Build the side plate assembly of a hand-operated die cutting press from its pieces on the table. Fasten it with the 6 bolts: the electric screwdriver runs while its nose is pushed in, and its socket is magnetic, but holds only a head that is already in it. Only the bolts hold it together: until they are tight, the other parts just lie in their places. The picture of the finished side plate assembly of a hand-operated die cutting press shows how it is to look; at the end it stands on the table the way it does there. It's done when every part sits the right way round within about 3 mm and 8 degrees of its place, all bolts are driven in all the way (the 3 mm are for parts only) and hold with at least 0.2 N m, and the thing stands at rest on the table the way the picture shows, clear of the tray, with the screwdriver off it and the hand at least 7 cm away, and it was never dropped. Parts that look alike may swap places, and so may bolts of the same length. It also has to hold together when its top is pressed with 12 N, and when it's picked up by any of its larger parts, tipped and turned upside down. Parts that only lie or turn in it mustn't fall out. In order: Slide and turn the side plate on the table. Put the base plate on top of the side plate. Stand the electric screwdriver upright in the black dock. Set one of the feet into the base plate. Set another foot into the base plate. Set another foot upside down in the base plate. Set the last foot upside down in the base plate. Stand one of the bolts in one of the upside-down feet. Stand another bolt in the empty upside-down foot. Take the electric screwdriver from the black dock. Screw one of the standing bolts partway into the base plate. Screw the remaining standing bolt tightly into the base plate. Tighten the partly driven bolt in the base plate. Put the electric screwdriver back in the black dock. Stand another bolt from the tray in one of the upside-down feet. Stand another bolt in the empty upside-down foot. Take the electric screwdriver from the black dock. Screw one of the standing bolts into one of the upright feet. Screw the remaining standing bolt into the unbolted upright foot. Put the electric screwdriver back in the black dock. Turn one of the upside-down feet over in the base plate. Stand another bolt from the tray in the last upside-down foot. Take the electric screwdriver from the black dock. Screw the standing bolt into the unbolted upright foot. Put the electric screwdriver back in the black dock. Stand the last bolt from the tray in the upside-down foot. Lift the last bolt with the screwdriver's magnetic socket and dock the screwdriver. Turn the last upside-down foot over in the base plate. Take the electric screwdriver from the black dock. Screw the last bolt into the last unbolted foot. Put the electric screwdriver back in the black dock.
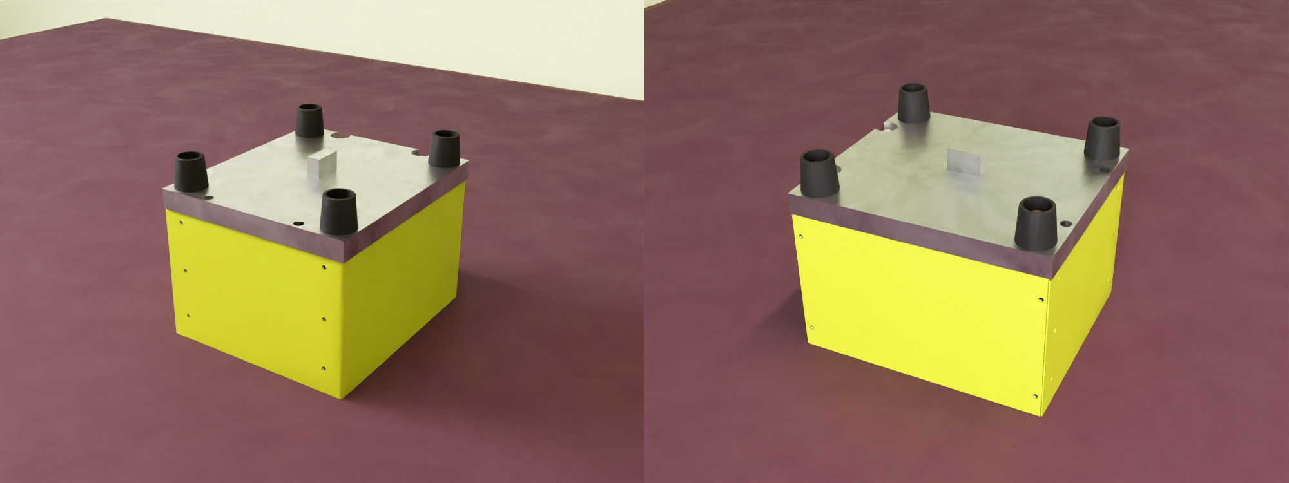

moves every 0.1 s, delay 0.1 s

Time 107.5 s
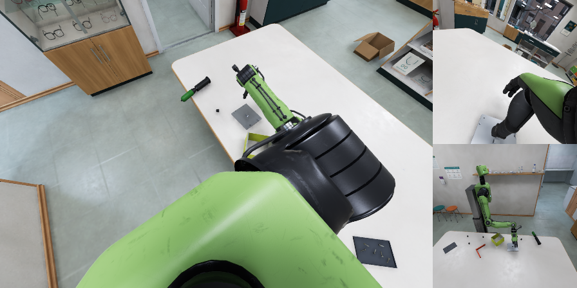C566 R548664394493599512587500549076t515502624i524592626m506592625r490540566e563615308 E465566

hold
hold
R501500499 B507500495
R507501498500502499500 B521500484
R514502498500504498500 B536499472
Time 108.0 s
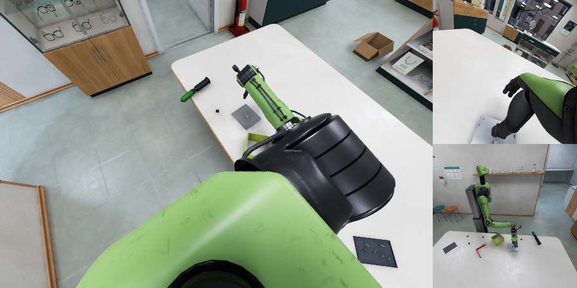C566 R548663394493599512587500549076t515502624i524592626m506592625r490540566e563615309 E465566

R518505498501505497500 B547498463
R518505497501505497500 B552498460
R513502497 B550498463
R504500498 B541499469
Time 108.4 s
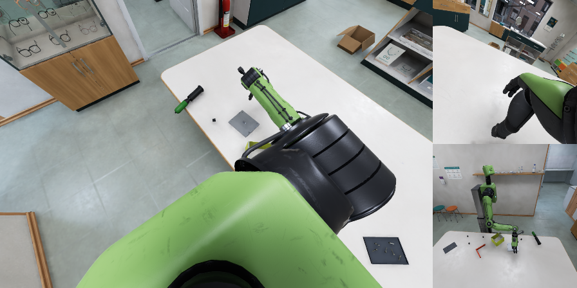C567 R557665392498599514590496543076t515502624i524593626m506592625r490540566e568614305 E465566

R495498500500499501500 B526499480
R485496502499496502500 B510500492
R481495503499495503500
R483495502500496503500
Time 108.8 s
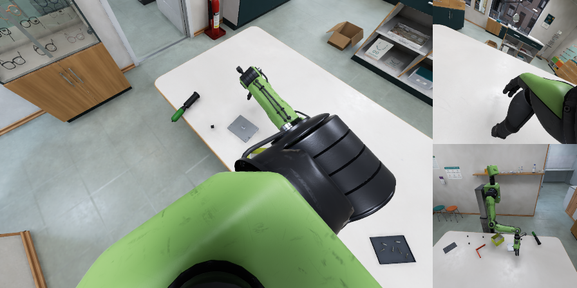C567 R553665392496599512589498546076t515502624i524593626m506592625r490540566e566614307 E465566

R489498502500497502500
R494501503
R497501502
hold
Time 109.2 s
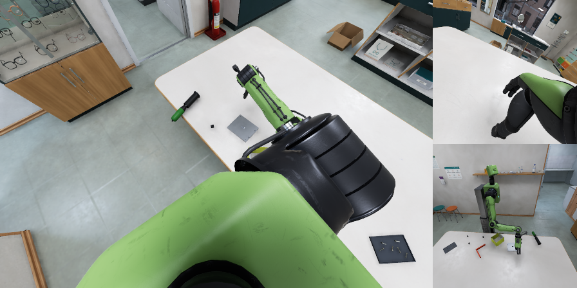C566 R548664394493599512587500549076t515502624i524593626m506592625r490540566e563615308 E465566

hold
hold
hold
hold
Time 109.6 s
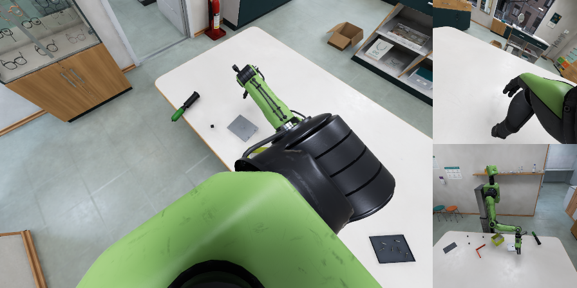C566 R548664394493599512587500549076t515502624i524593626m506592625r490540566e563615309 E465566

R499503496499499500500
R497507491498497499500
R495514484497493499500
R493520477496491499500
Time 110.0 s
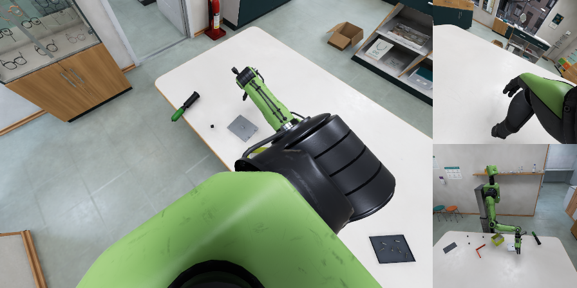C566 R547666392493599510586501552076t515502624i524593626m506592625r490540566e563616307 E465566

R492525470495489499500
R491527465494488499500
R492525465494488499500
R493522467494489499500
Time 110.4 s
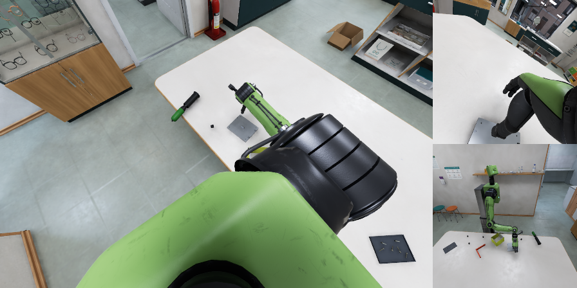C566 R544676378494600501576504565076t515502624i524593626m506592625r490540566e566620298 E465566

R495516474495492499500
R496510482497495500500
R497505491
R498502497
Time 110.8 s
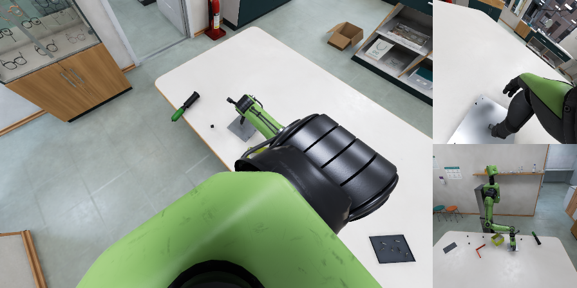C566 R542682368495600495569507572076t515502624i524593626m506592625r490540566e569622290 E465566

hold
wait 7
R500500500500499500500
hold
hold
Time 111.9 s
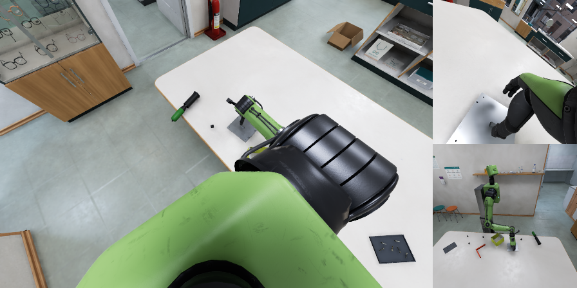C566 R542682368495600495568507573076t515502624i524593626m506592625r490540566e568622290 E465566

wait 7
R500501500
R500504500
R500508499499500500500
R501512499498500500500
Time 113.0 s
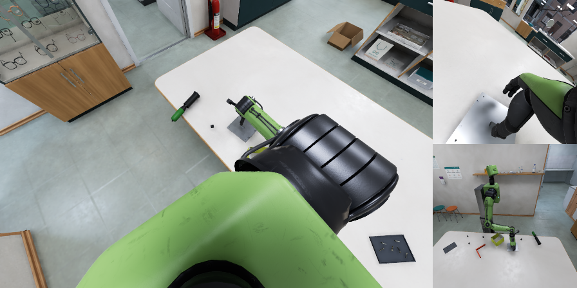C566 R542684368495600494568508573076t515502624i524593626m506592625r490540566e568622290 E465566

R502514499
R501515498499500501500
R500514498
R500511499500500501500
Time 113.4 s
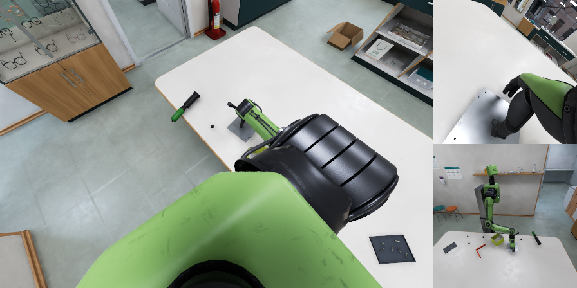C566 R543690367494599492568510573076t515502624i524593626m506592625r490540566e567623289 E465566

R500508500500499501500
R500506500
R500504500
R500502501
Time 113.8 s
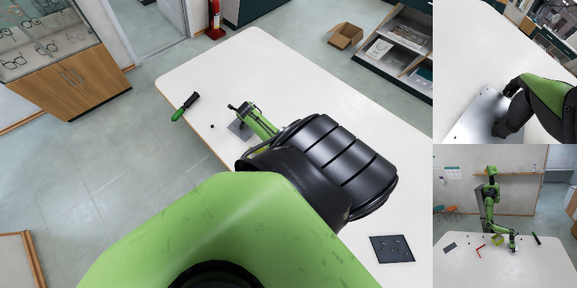C566 R543693367493599491567511573076t515502624i524593626m506592625r490540566e565624289 E465566

R499501501
hold
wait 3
Rt500505500i500496500m500495500
hold
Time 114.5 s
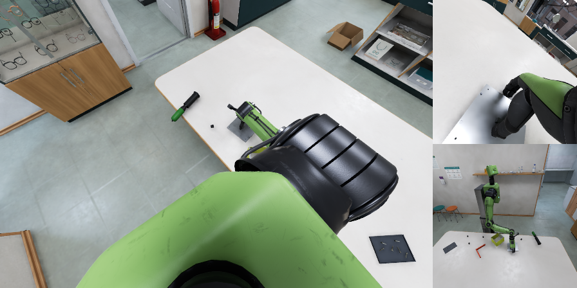C566 R543694367492599491567512573076t515502624i524592626m506593625r490540566e565624289 E465566

Rt500505500i500496500m500495500
Rt500505500i500496500m500495500
Rt500505500i500496500m500495500
Rt500505500i500496500m500495500
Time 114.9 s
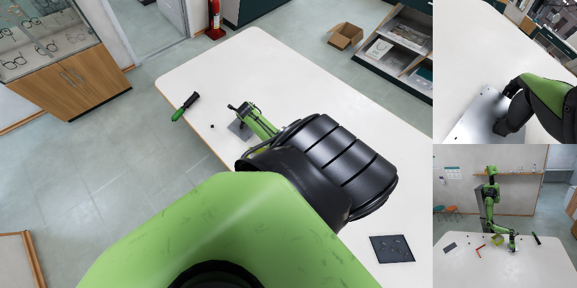C566 R543694367492599491567512573064t515507624i524587626m506585625r490540566e565624289 E465566

Rt500505500i500496500m501500500
Rt500501500i499500500
Rt501511500i499496500m500495500r500500499
Rt501521498i499491499m499489498r500500497
Rt502529496i499487499m499486497
Ri499487499r500500497
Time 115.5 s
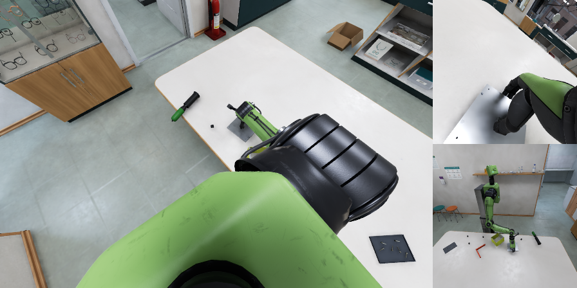C566 R542694367492599491567512573059t514510624i523584625m506584625r490541564e565624289 E465566

R502501500t503528496i499486499m500485497r500500497
hold
Rr500500497
hold
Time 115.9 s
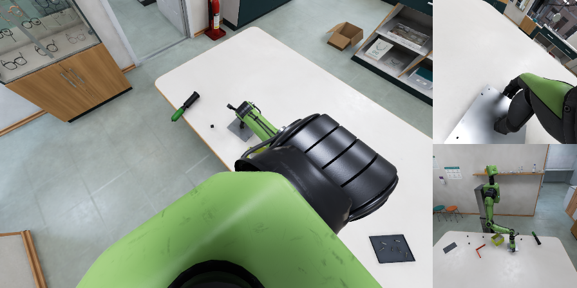C566 R542694368492599491567512573058t514511624i523584625m506584625r490541561e564624290 E465566

Rr500501497
Rr500501497
hold
Rm500484497r500501498
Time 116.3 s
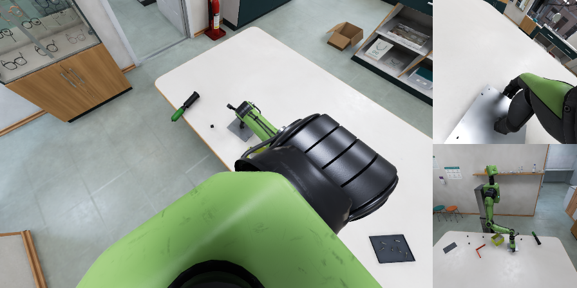C566 R542694368492599491567512573058t514511624i523584625m506584625r490542557e564624290 E465566

hold
R503501500501500500500r500501499
Ri500485499
hold
Rt504527496
hold
hold
Rt505527495
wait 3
Rm499484497
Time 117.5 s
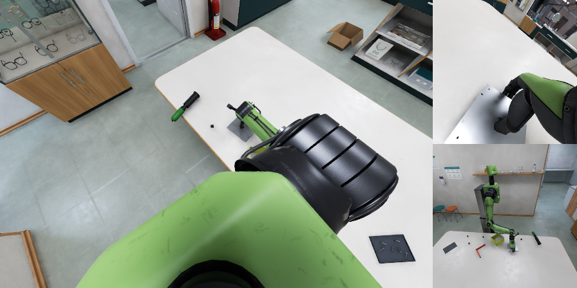C566 R542694368492599491567512573058t514511624i524584626m506584625r490543555e564624290 E465566

R502501500
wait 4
R502500500
R502499500
R502498500
R502497500500501499500t504527496
R501496500
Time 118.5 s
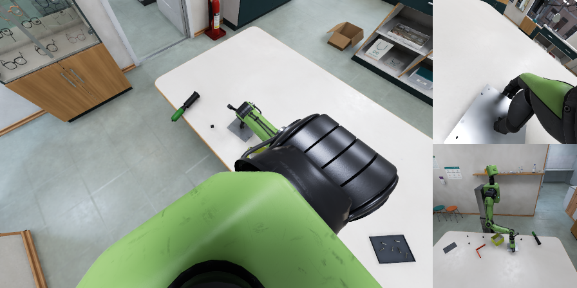C566 R542693367492599492567512573058t515511624i524584626m506584625r490543555e565624289 E465566

R500495500m500485497
R499495500t501528495
R499496499m500486497
R498495499
